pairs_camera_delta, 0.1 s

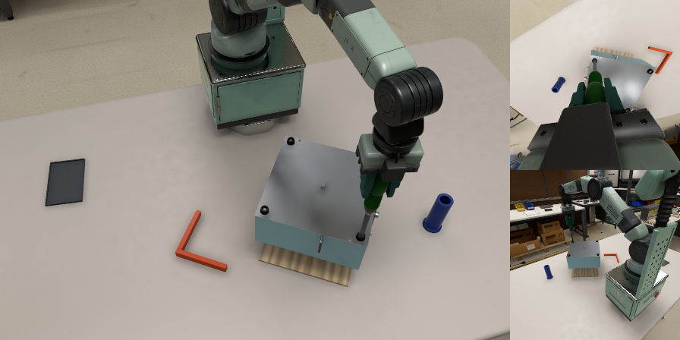R 220 32 886, 0 62 78, -100 4 -3, 34. Camera 1085, 0 -62 -78

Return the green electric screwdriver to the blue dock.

position x=+0 y=+1 z=+1 grip=-34
